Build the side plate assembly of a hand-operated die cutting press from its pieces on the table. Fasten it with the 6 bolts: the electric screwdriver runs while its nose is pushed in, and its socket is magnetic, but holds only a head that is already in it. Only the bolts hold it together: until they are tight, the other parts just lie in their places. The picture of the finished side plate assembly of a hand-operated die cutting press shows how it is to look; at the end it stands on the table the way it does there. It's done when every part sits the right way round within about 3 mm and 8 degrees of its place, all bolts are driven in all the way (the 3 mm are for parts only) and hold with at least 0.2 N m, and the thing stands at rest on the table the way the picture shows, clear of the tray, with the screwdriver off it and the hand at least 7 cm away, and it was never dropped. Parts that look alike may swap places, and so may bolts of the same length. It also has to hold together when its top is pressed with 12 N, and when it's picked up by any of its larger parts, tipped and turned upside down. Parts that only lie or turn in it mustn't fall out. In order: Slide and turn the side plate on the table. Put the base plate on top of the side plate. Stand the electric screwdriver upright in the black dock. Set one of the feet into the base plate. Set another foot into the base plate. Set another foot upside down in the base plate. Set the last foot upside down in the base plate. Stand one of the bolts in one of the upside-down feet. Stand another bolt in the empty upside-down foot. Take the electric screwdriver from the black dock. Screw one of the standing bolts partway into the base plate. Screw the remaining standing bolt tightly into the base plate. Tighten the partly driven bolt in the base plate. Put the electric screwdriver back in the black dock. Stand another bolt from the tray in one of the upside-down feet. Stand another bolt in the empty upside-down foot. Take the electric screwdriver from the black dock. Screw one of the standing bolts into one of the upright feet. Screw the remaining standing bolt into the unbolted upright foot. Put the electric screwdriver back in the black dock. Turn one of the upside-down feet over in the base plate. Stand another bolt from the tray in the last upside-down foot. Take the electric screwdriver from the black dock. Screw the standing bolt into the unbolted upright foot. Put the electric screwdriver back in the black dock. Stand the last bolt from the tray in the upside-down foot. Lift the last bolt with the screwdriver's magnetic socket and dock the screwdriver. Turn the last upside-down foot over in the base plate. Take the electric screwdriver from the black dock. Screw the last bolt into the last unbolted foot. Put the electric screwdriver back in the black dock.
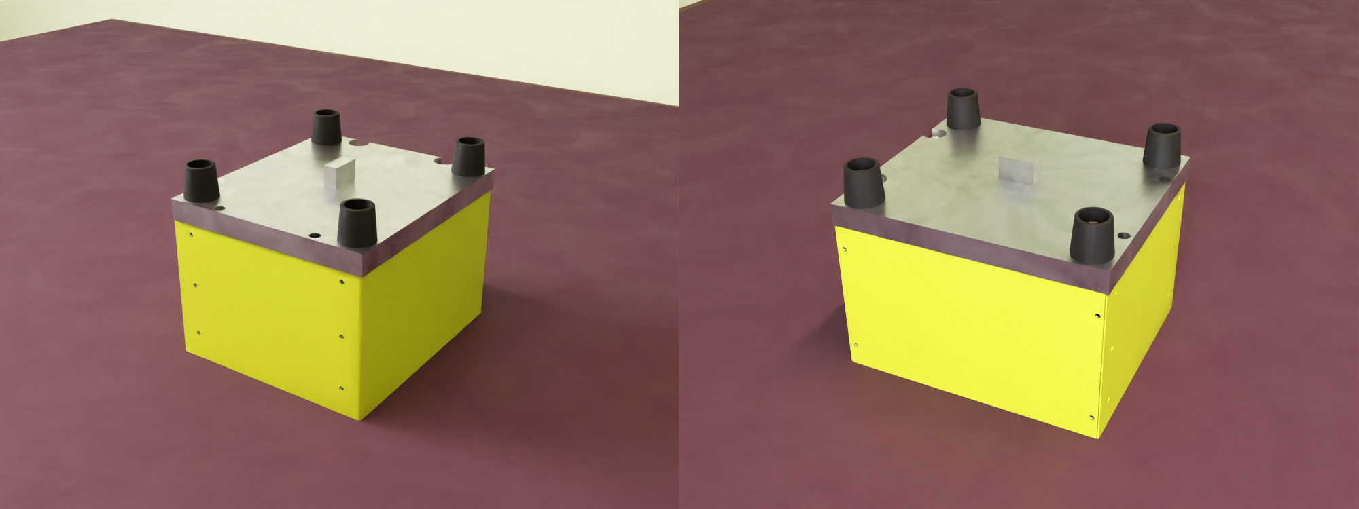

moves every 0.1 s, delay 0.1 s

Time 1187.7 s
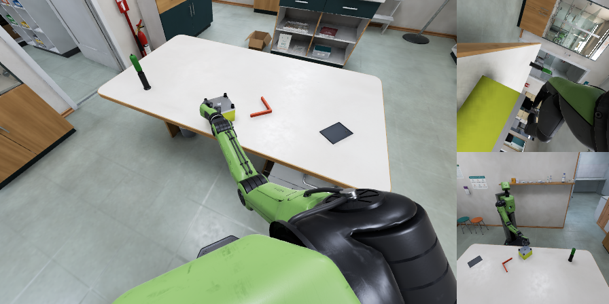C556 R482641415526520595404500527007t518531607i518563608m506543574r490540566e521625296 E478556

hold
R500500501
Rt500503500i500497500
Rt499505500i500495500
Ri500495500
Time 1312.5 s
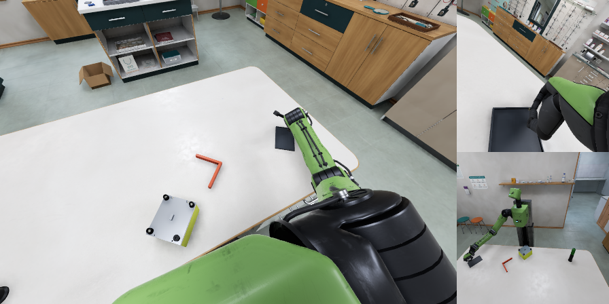C556 R583663396504599513569488572000t518540605i519554607m506544568r490542560e575615297 E478556

Rt499500500
hold
hold
Rm500500501
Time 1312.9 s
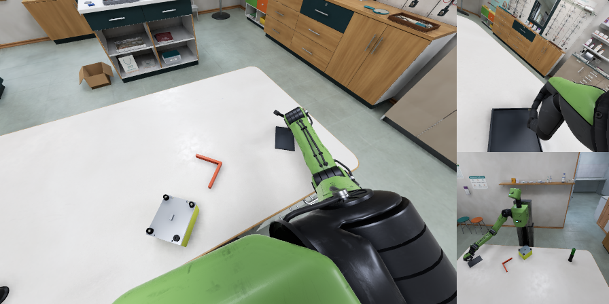C556 R583663396504599513569488572000t518540605i519554607m507544568r490541561e575615297 E478556

hold
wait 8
Rt501500500
hold
hold
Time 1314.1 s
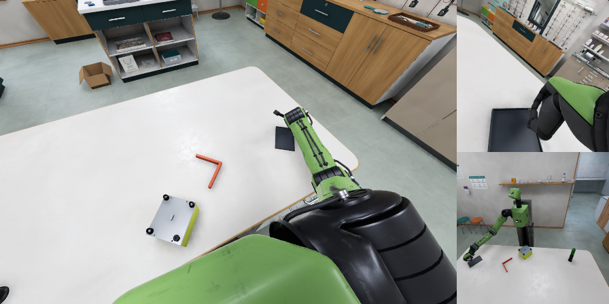C556 R583663396504599513569488572000t517540605i519554607m507544569r490541561e575615297 E478556

hold
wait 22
R498501498
R495504494499503502500
R490507488498506504500
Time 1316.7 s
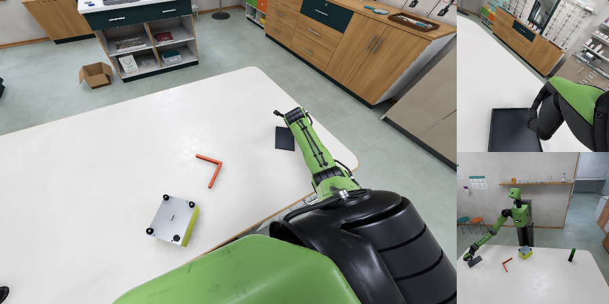C556 R583663395504599513569488572000t518540605i519553607m507544569r490541561e575615297 E478556

R486510482498509506500t499501500
R484511479498510506500
R486509482498509505500
R490507487498506504500
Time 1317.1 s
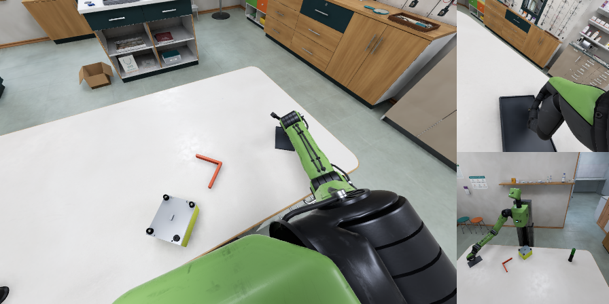C556 R577667388498599510577495563000t518540606i519554607m507544569r490541561e574618294 E478556

R495504494499503502500
hold
R499500500499500500500
hold
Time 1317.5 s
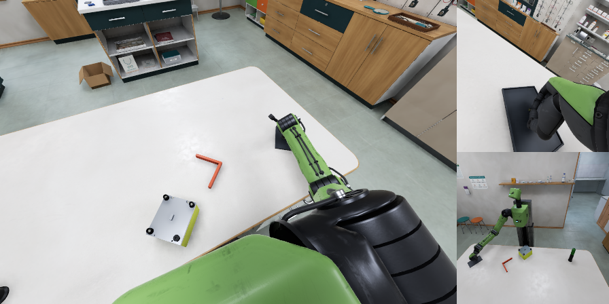C556 R575669385495599509581499559000t517540606i519554607m507544569r490541561e574619292 E478556

hold
hold
R500501500
hold
R499503500
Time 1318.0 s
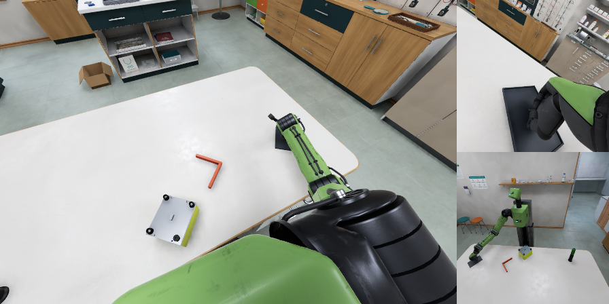C556 R574669385495600508581499559000t517540606i519554607m507544569r490541561e573619293 E478556

R499504501
R500505501500500501500
R500505501
R500504500
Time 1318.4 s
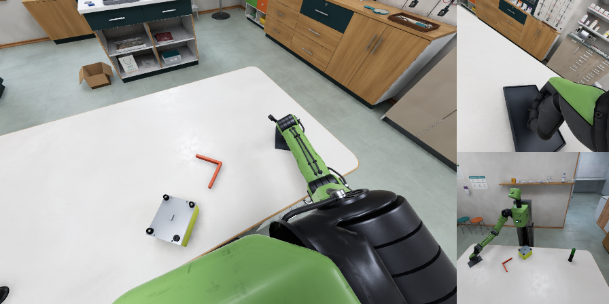C556 R574671385494600508581500559000t517540606i519554607m507544569r490541561e573620293 E478556

R500502499t501500500
hold
hold
Rt500501500
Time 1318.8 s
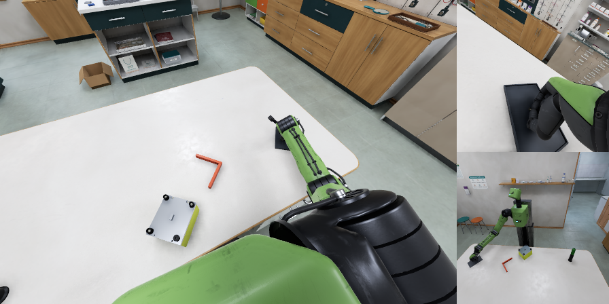C556 R574672385494599508581500559000t518540606i519554607m507544569r490541561e572620293 E478556

hold
hold
hold
Rt500500499i500499500
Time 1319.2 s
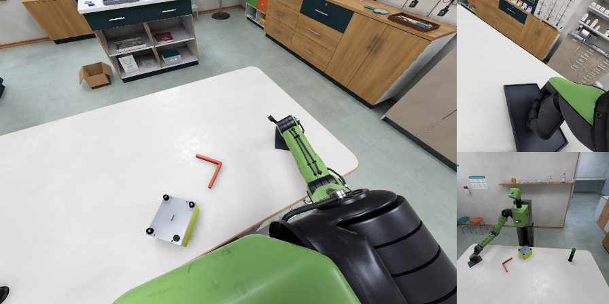C556 R574672385494599508581500559000t518540606i519554607m507544569r490541561e572620293 E478556

Rt500498500i500502500
Rt500497500i500503500
Rt500497500i499504500
Rt500497500m500500502r500500503
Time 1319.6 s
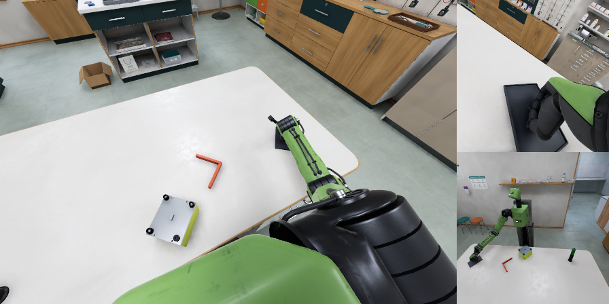C556 R574672385494599508581500559000t518538606i519555607m507544569r490541561e572620293 E478556

Rm500499503r500499504
Ri500501501m500499503
R500499500m500500502r500500502
R499496499m500501502
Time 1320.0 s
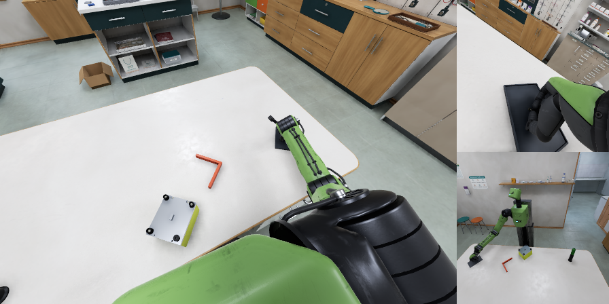C556 R574672385494599508581500559000t518536606i518558607m507543572r490540565e572620293 E478556

R500492498501500499500
R502488497501500498500
R504485495500501498500
R506483492500501497500
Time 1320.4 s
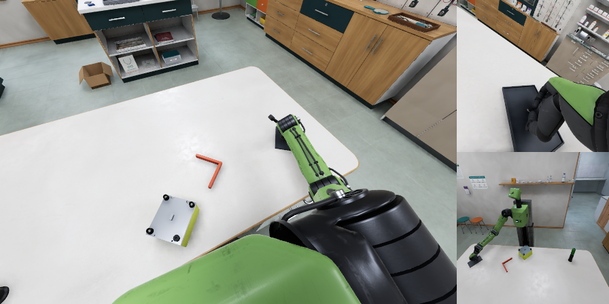C556 R575669384495599509581499559001t518535606i519558608m507544574r490540566e574619292 E478556

R506485492501501497500
R504490494501501498500
R503495496
hold
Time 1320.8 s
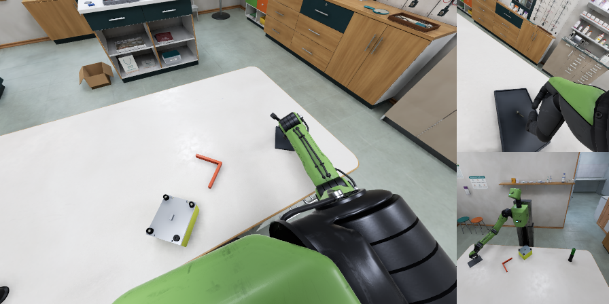C556 R577663381499599510582495558001t518535606i519558608m507544574r490540566e578618290 E478556

R500499500
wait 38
Ri500500501
Rt500503496i499501507
Rt501507488i498496514
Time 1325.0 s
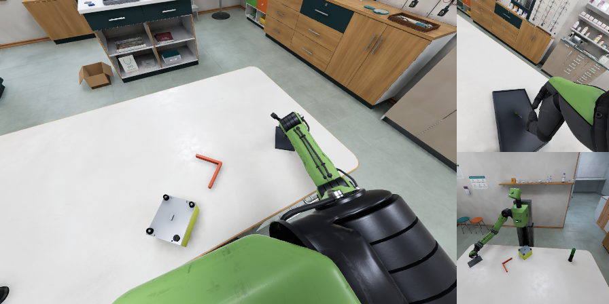C556 R577662381500599510582494557001t518535606i518559609m507544574r490540566e578618290 E478556

Rt502508481i499491514
Rt502506483i500490508
Rt502502489i501492501
Rt501501493
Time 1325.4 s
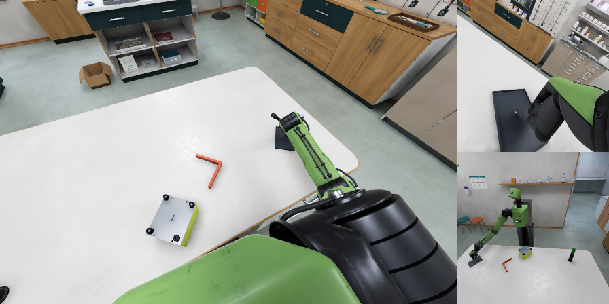C556 R577662381500599510582494557000t520544586i517551626m507544574r490540566e578618290 E478556

hold
Rt500500497i500497499
hold
hold
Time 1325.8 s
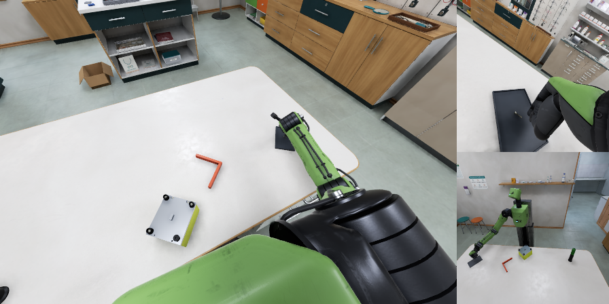C556 R577662381500599510582494557000t521545581i517547624m507544574r490540566e578618290 E478556

hold
Ri500501500
hold
Ri500500501
hold
R500499500499500500500i500499500
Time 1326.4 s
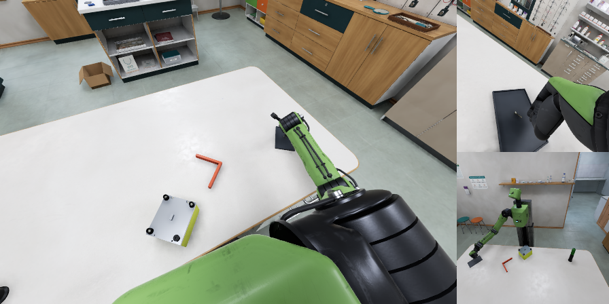C556 R577662381500599510582494557000t521544580i518546624m507544574r490540566e578618290 E478556

R504495503497503499500i500500501
R509490506495507499500
R511487508494509499500i500502501
R510487507493508500500
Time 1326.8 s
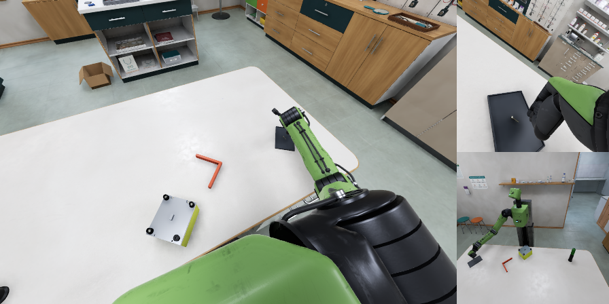C556 R580659383501600505585497552000t521544580i518546624m507544574r490540566e577617293 E478556

R506491504495505500500
hold
hold
hold
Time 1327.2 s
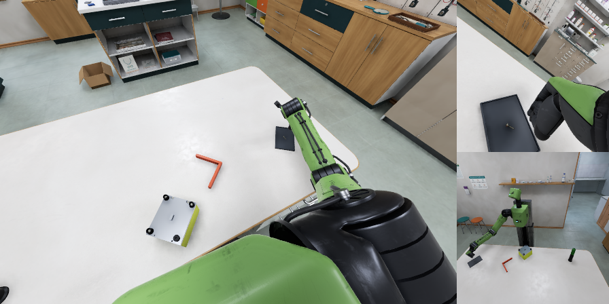C556 R582657384501600499588500547000t521544580i518548625m507544574r490540566e575614299 E478556

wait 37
R499500500
R497502500500500501500
R493505500500500502500
R489509501500499503500
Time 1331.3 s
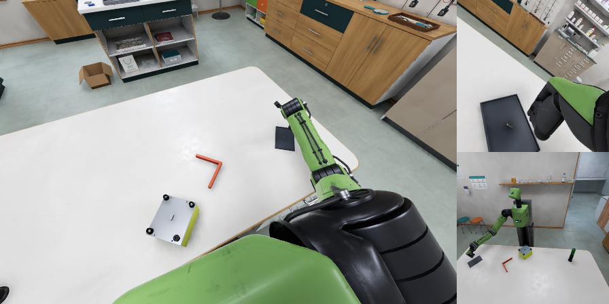C556 R582657384500600499588500547000t521544580i518548625m507544574r490540566e574614299 E478556

R486511501500499503500
R484512500500499504500
R484512500500499504500
R486510501500499503500
